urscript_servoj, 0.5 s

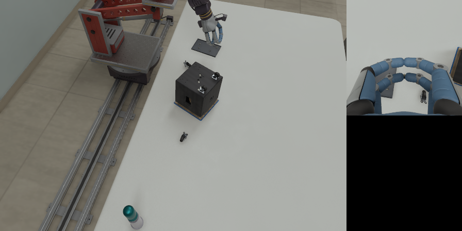R joints 57 32 104 43 36 1, 721 -454 145, 47 1 -88, -2 -100 -3, 0, tips 18 -7 130, 18 7 129, -18 9 130, -18 -9 131. Torso joints 355. Base. Camera 778 -1470 1001, -15 52 -84, 96 27 0
servoj([0.9880, 0.5653, 1.8171, 0.7522, 0.6270, 0.0243])
rq_move(255)
set_thumb([0.018, -0.007, 0.130])
set_index([0.018, 0.007, 0.129])
set_middle([-0.018, 0.009, 0.130])
set_ring([-0.018, -0.009, 0.131])
set_torso([0.355])
set_base([0.000, 0.000, 0.0000])

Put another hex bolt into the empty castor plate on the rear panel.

servoj([1.1197, 0.6417, 1.6611, 1.1066, 0.7251, -0.1922])
set_thumb([0.018, -0.005, 0.129])
set_index([0.018, 0.004, 0.128])
set_middle([-0.018, 0.004, 0.128])
set_ring([-0.018, -0.004, 0.128])
